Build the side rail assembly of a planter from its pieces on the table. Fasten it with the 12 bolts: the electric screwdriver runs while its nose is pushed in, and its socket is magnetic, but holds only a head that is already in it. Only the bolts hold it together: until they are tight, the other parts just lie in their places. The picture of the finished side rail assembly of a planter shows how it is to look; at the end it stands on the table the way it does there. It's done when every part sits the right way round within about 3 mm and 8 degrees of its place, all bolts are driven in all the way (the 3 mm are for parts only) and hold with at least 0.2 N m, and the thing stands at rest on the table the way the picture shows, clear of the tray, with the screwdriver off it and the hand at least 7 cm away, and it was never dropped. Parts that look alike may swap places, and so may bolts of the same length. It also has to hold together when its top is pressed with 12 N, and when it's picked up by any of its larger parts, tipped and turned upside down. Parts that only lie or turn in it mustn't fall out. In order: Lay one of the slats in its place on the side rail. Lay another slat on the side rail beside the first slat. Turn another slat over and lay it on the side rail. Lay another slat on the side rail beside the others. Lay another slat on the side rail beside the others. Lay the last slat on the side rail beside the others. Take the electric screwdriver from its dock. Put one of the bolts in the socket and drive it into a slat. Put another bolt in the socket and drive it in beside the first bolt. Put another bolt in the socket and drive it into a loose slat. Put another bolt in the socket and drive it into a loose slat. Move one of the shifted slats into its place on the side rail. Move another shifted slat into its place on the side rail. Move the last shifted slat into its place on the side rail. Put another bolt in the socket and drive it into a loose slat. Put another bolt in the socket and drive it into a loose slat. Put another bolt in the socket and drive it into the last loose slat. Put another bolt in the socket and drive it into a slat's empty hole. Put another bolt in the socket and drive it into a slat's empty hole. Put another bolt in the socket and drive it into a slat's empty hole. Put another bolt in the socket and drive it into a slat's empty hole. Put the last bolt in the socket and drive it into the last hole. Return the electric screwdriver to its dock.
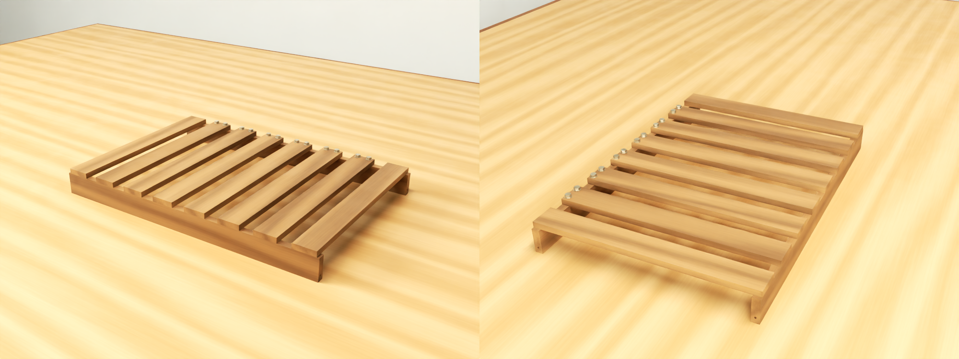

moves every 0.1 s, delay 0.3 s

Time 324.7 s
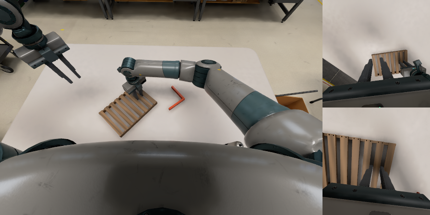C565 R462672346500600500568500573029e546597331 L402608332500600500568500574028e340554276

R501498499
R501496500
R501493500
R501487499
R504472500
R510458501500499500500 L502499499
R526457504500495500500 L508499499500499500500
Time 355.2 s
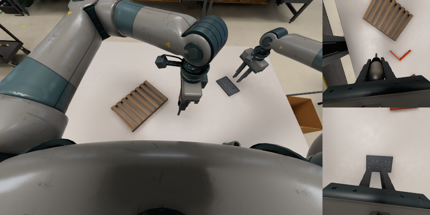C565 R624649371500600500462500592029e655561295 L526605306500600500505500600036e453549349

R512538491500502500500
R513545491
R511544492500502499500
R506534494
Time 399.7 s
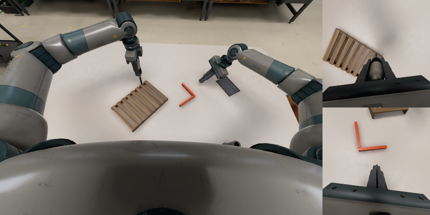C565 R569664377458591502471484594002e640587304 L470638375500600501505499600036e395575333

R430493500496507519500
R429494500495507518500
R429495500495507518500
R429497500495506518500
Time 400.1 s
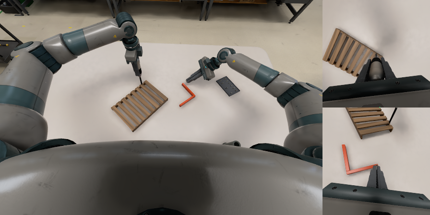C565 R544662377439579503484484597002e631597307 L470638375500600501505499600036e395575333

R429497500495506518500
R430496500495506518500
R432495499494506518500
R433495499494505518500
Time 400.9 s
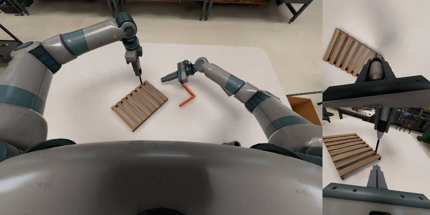C565 R500660377414551504501494600002e608615309 L470638375500600501505499600036e395575333

R467514499
R481514499499501503500
R491510500
R497506500
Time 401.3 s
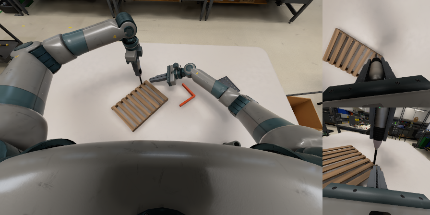C565 R482662377407537504504500600002e595622308 L470638375500600501505499600036e396575333

hold
hold
hold
hold
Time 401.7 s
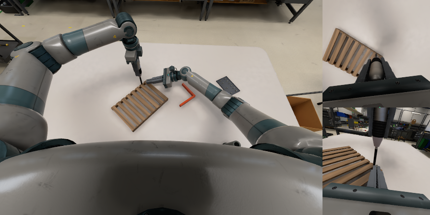C565 R479665377407536505505501600002e592624308 L470638375500600501505499600036e396575333

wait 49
L499501499
L499499499
L499496499
L499494499
L499491499
L499482499
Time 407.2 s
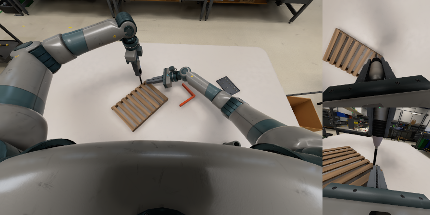C565 R479665377407536505505500600002e592624308 L470638375500600501505499600036e396574333

L498469499
R501499499 L499455499
R501497498 L500446499
R495491498500500500500 L495443498
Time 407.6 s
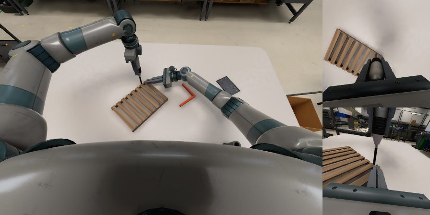C565 R479665377407535505505501600002e592624307 L470635375500600501505499600036e395574333

R486485497500500502500 L486444497e488459502
R471481494501500505500e483501503 L470458494
R457482491501500508500 L455475491
R446484490501500510500 L444488489499500500500
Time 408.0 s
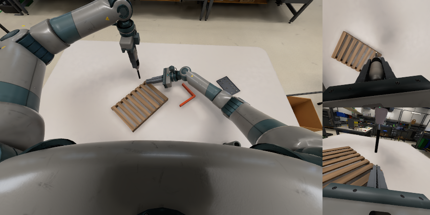C565 R478663377407535505505501600002e592624308 L468617375500600501505499600036e394563335

R440486490501500512500 L438494490
R438487490501500512500 L437495490
R439486490501501512500 L438495490
R440486489501501511500 L444498491500500501500
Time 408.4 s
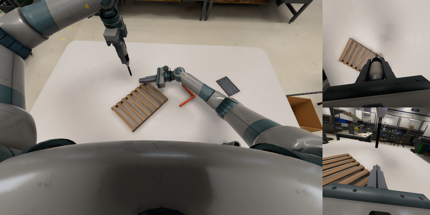C565 R462659374404526504505500600002e582627307 L453612372500600501505500600036e381557327

R440486488501501511500 L451503492
R445487489501501510500 L465505494
R451489490500500509500 L480506496
R465491493500500506500
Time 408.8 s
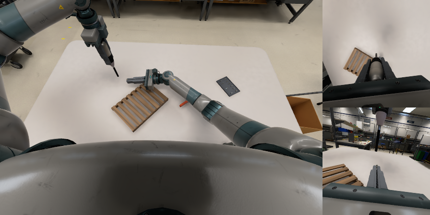C565 R441652366401514506506500600002e563627299 L432609365500600500506500600036e366553312

R479494496500500504500
R491496499
hold
hold
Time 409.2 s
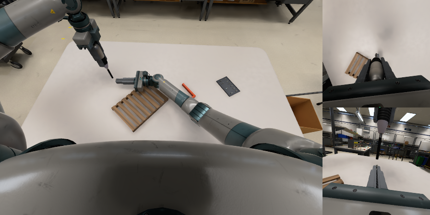C565 R428649364400506506506500600002e550628298 L427611365499600500506500600036e364554309

hold
hold
hold
hold
hold
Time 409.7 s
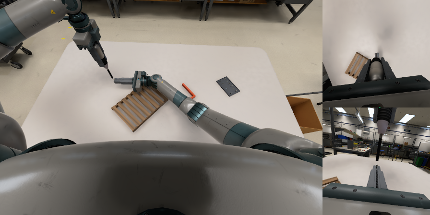C565 R426649364400505506506501600002e549627298 L427611364499600500506500600036e363554309

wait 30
L501498499
L503502500
L505505500
L505507500
L504505500
L502504499
L501504499
L501505499
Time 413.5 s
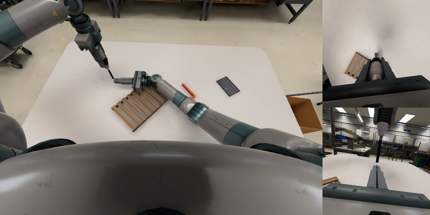C565 R426649364400505506506501600002e549627298 L428613365499600500506500600036e364555310

L501505499
L501506499
L501507499
R500495499500500501507
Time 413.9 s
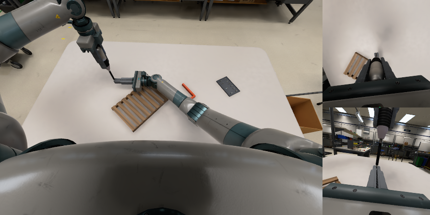C565 R426649364400506506506501600002e549628298 L428615365499600500506500600036e364556310

hold
hold
hold
R501495498
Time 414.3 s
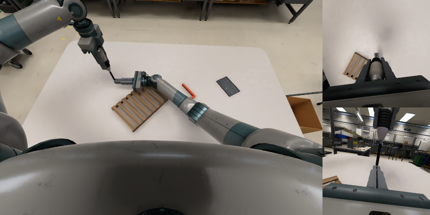C565 R427650364400506506506501600003e549627298 L428616365499600500506500600036e364556310

L502499498
L501498498
L501496498
hold
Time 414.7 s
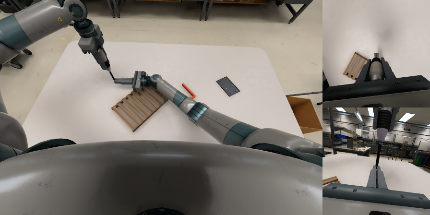C565 R426649364400506506506501600003e549627298 L428616365499600500506500600036e364557310

hold
hold
hold
hold
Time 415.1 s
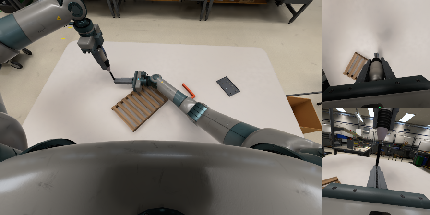C565 R426649364400506506506501600002e549627298 L428616365499600500506500600036e364556310

hold
Le504516501
hold
hold
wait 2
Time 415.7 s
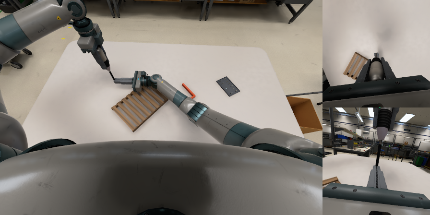C565 R426649364400506506506501600002e549628298 L428615365499600500506500600036e365559310

hold
hold
hold
hold
hold
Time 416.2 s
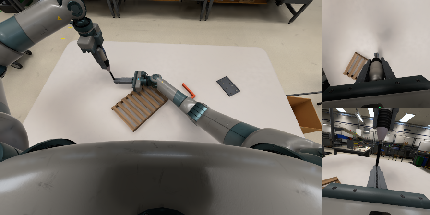C565 R426649364400506506506501600002e549627298 L428615365499600500506500600036e365560310

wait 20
R501498499501500500514
R501498499501500500513
hold
R502500498500500500500
hold
R505499498
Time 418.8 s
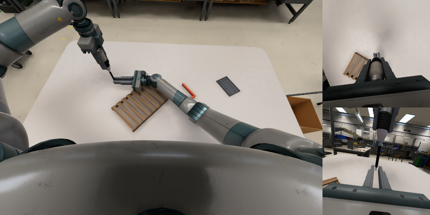C565 R426648364400506506506500600015e549627298 L428616365499600500506500600036e365560310

R509498498
R519497498
R529495498
R542496499495500498500 L506497499
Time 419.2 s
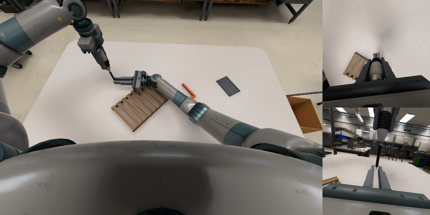C565 R427648364400506506506500600015e549628298 L428616365499600500506500600036e365560310

R553498501489501494500 L514497499
R561501503482502491500 L528497500
R566504504477503488497 L542496501
R569505504474504487500 L554497504
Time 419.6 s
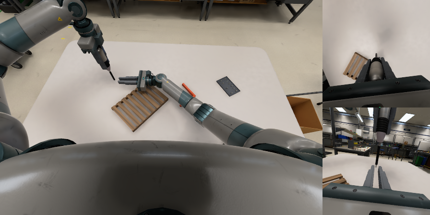C565 R438648364401508506507504600015e561629297 L429616365499600500506500600036e366560310

R570505504472505486500 L561497506
R570505505472507485500 L564501506
R570506505472508485500 L564504504
R569506504473509484500 L555512501
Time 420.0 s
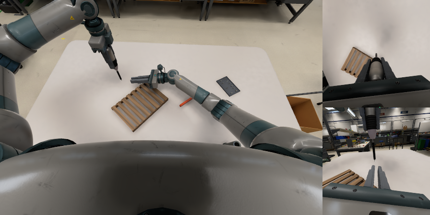C565 R459649366403523506513529595012e584623302 L443615366499600500506500600036e375561319

R568505503473510485503 L542520500
R568504504473512484500 L527526499
R569505505474513484497 L514528498501501499500
R570505506475514484500 L506523499
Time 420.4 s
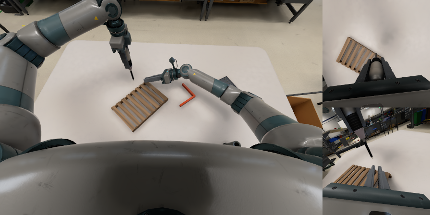C565 R482654372409541505528552581015e606614311 L463622372499600500505500600036e390567331

R571505505475515484500 L502516499
R572505504476516484500 L501509499
R572505503477517484500
R571505503478518484500
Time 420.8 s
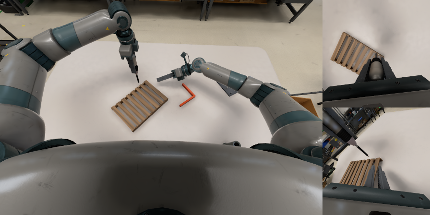C565 R504656374418557505548565559012e619601313 L467630372499600501506499600036e392572331

R571504503479519484503
R570504504480520484500
R570505503481521484497e520469498
R570505504482522484500
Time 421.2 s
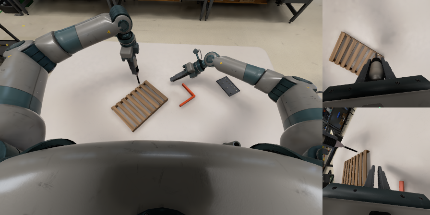C565 R526658376430571504568566531014e630590312 L467631372499600501506499600036e392573331

R571503504483523484500
R571502504484524483500
R570501503485524483500
R570502503486525483500 L499498499
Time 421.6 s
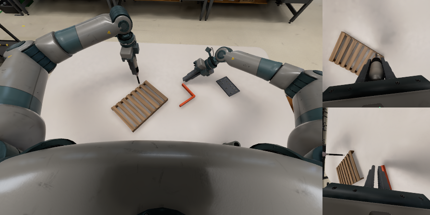C565 R548660378444583503583556500011e637581311 L467632372499600501506499600036e392573331

R571503502487525483503
R573504502488526483500
R573503503490526483500
R573504504491527483497
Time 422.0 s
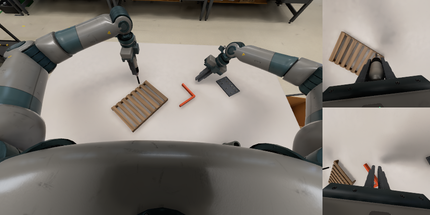C565 R567661380458591502587541473011e640576309 L467632372499600501506499600036e392573331

R571503505492527483500
R571503505494527483500e502488502
R572502505495527483500
R567504505497525484500
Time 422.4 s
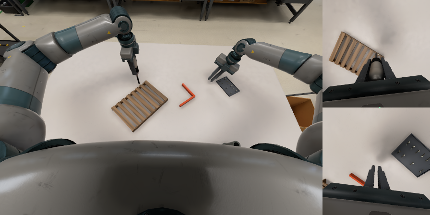C565 R590663382475597501581521445011e644571307 L467632372499600501506499600036e392573331

R558510505497522486500
R541513505499516489503
R523513503
R509509501500504497497
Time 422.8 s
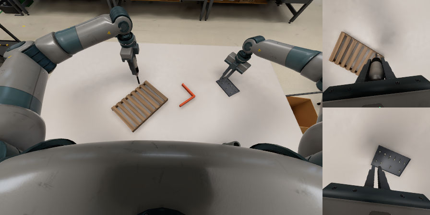C565 R612665384492600500564505423011e645568307 L467632372499600501506499600036e392573331

hold
R500501499500501499497
hold
R499499499
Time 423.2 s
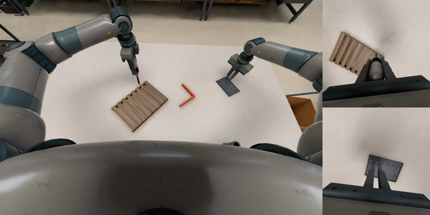C565 R620669385499600499555500417012e644569308 L467632372499600501506499600036e392573331

hold
hold
hold
hold
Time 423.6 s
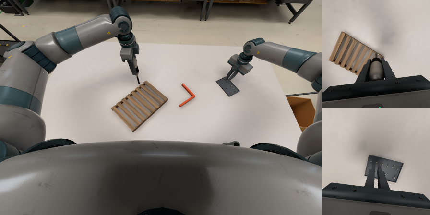C565 R620669385500600499555499416010e643570308 L467632372499600501506499600036e392573331

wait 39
L501501499
L503504499
L503508499
L502509499
L500509499
L499508499
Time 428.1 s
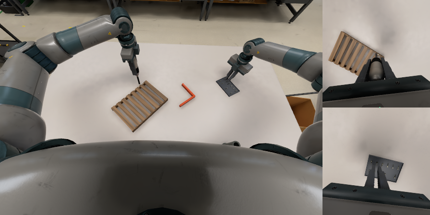C565 R620669385500600499555499416010e643570308 L467634372499600501506499600036e393574331

L499508499
L499508499
L500508499
L500506499
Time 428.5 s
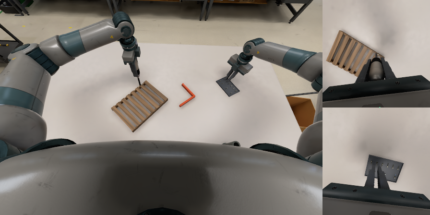C565 R620669385500600499555499416010e643570308 L467637372499600501506499600036e393575331

L499503499
hold
hold
L499503498
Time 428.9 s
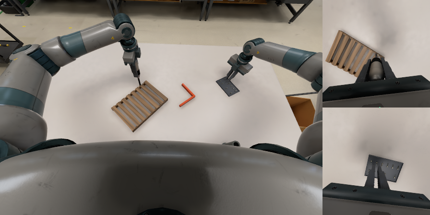C565 R620669386500600499555499416010e643570309 L468638373499600501506499600036e393576331

hold
hold
hold
L499503499
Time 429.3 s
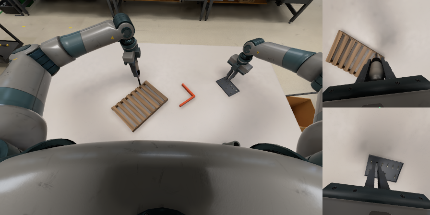C565 R620669386500600499555499416010e643570309 L468638373499600501506499600036e393576331

hold
hold
hold
hold
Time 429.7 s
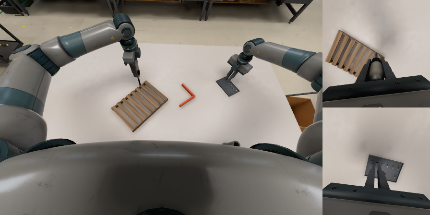C565 R620669386500600499555499416010e643570309 L468638373499600501506499600036e393576331

hold
L499504499
hold
hold
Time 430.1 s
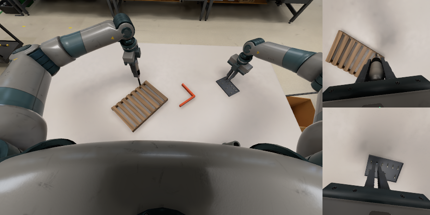C565 R620669386500600499555499416010e643570309 L468638373499600501506499600036e393576331

hold
hold
hold
hold
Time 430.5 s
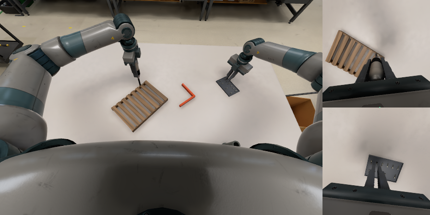C565 R620669386500600499555499416010e643570309 L468638373499600501506499600036e393576331

hold
hold
hold
L499503498
